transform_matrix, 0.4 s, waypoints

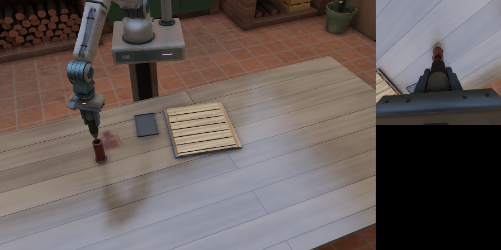R 651 -186 205, 0 0 -100, -30 -95 0, 34. Base. Camera 1711 56 1097, -74 8 -66, 12 99 0
matrix: 0.954 -0.300 -0.002 0.651 -0.300 -0.954 -0.002 -0.186 -0.002 0.002 -1.000 0.205; gripper: 0.034
base: 0.000 0.000 0.000

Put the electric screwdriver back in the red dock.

matrix: 0.954 -0.300 -0.002 0.652 -0.300 -0.954 -0.001 -0.186 -0.001 0.001 -1.000 0.172; gripper: 0.024
